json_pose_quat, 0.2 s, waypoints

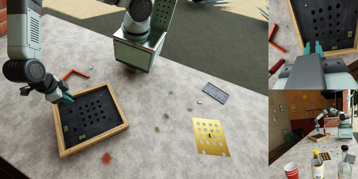R 482 -129 131, -17 9 -98, 62 78 -4, 19. Camera 604 231 644, -51 -19 -84, -44 89 6
{"arm": {"position": [0.482, -0.129, 0.131], "rotation": [0.098, -0.328, -0.939, -0.016], "gripper": 0.019}}

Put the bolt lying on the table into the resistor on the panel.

{"arm": {"position": [0.433, -0.147, 0.128], "rotation": [0.150, -0.329, -0.932, -0.034], "gripper": 0.012}}
